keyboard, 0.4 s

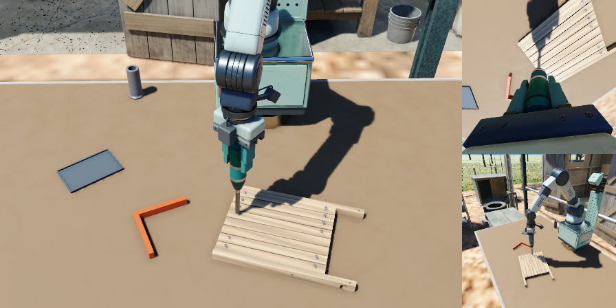R 12 720 775, -1 100 0, 76 1 -65, 37. Camera 915, 0 67 74, 100 0 0

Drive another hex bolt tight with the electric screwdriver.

> f4 x37
